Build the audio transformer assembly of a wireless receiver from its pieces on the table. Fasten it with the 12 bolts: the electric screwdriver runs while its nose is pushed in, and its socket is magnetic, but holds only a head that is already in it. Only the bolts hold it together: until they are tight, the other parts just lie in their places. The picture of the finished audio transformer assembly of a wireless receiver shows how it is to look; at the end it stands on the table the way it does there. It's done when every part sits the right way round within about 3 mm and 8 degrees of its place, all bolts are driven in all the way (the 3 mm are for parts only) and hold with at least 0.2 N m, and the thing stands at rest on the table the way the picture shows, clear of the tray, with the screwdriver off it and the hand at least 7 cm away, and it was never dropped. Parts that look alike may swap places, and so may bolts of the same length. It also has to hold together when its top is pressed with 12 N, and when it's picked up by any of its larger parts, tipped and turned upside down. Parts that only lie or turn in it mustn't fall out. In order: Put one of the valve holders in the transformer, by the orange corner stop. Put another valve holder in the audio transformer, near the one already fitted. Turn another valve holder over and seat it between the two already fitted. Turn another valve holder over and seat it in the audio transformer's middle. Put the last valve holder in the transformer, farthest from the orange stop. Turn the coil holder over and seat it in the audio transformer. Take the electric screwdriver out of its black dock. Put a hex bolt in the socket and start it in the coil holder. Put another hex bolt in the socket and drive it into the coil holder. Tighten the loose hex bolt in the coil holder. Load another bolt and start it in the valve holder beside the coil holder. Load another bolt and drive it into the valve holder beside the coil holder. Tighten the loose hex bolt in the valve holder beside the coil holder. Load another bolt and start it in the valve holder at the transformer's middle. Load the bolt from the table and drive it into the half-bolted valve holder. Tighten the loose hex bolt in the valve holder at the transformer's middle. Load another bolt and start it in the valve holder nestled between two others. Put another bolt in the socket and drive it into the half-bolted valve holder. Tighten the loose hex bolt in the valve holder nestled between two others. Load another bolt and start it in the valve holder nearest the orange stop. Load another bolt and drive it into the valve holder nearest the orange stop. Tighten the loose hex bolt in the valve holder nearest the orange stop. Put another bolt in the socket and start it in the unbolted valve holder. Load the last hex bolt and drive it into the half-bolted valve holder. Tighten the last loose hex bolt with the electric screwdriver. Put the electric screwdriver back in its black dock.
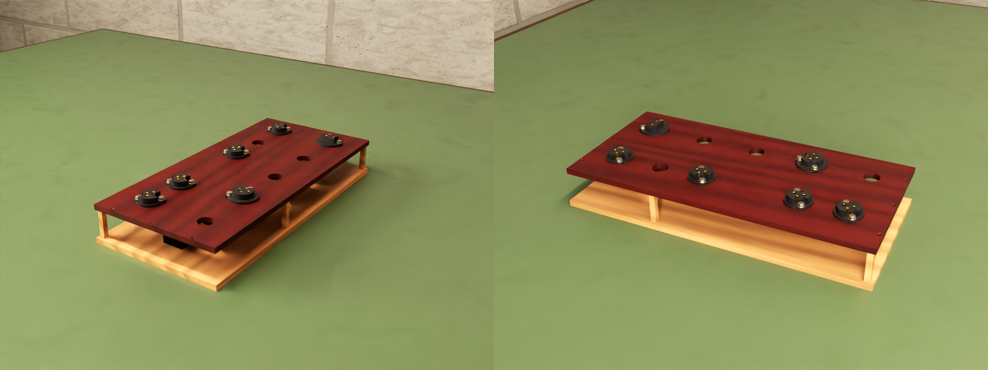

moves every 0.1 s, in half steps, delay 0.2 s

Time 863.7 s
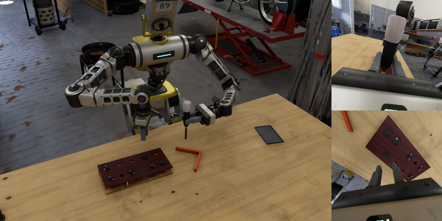C534 R474717527500600500481500402029e402672539 L516701534409500458458500591029e587709627

R514394502500516500500e522428482 L488490481
R513390503500516500500e521414487 L491490487501498497500
R513392503500516500500e520410495 L492492493e501492488
R519398506500514500500e524406499 L493488499
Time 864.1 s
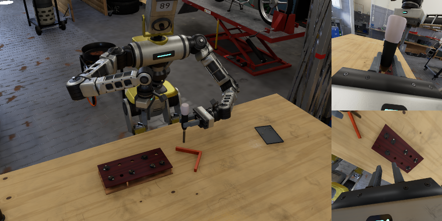C534 R477695527500600500470499405029e407661535 L514701529409500458458500591029e584709622

R530416507499516498500e534418501
R548438503500516500529e548434498
R570454505500516500500e565438496
R583464510499514498500 L497494504498500501500
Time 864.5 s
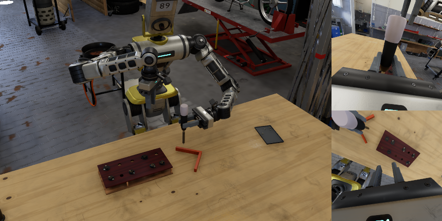C534 R483676527500600500459500409031e412642535 L513701527410501457457500590029e584708620

R591474512497514499500e586464497
R591482512497514499500
R581494511499514498500
R570504510499512498500
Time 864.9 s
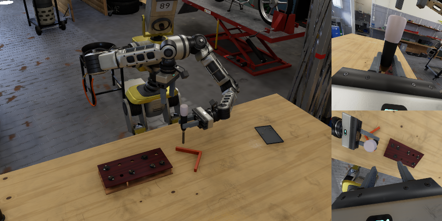C534 R502670528499600500449500414058e429631534 L513701527410501457457500590029e584708620

R551512508499508498500
R532514506
R513512504
R504508504
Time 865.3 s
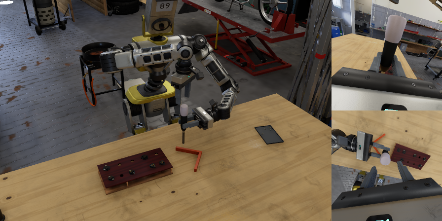C534 R515672529500600500442500418058e444630534 L513701527410501457457500590029e584708620

hold
hold
hold
hold
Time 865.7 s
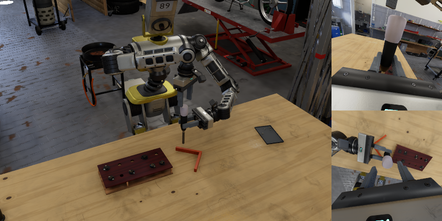C534 R517675529500600500442500418058e446632534 L513701527410501457457500590029e584709620

hold
hold
hold
R497494504
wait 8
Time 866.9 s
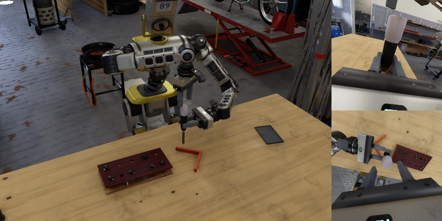C534 R517674529500600500442500418058e445632534 L513701527410501457457500590029e584709620

hold
hold
hold
hold
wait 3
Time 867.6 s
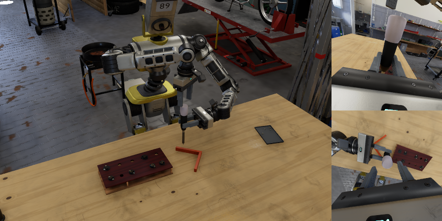C534 R517674529500600500442500418058e445632534 L513701528410501457457500590029e584709620

hold
hold
hold
hold
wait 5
